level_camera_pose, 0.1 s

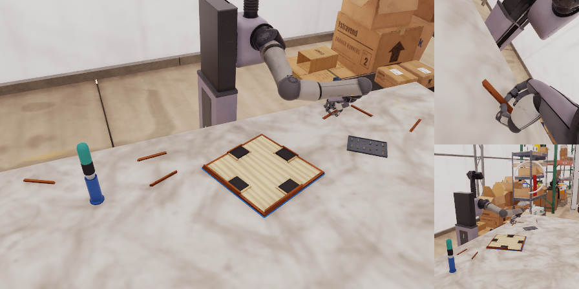R 485 891 1360, 0 100 1, -62 -1 79, 0, tips 15 30 90, 15 49 91, 5 37 53, -9 36 47. Base. Camera 914, 0 61 79, 100 0 0
R621723590500600501438499579000t500500500i500500500m500500500r500500500 B500500500

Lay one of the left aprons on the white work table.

Rt500506497i501494497 B514499500
